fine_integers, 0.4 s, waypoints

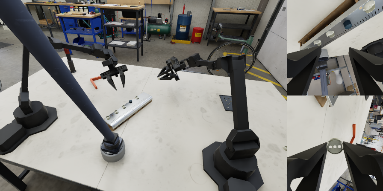R 490 -107 111, -21 83 -52, -26 46 85, 22. L 301 85 122, -54 -50 -67, 40 -86 31, 40. Camera -310 -211 571, 77 20 -60, 26 -97 1
48962,-10748,11145,5161,-26383,-15154,2245,30092,8483,12237,24946,3823,-9250,3991

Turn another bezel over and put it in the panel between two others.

47044,-3499,14645,4296,-24263,-21132,2090,37372,8341,14237,19976,7261,-10645,3991
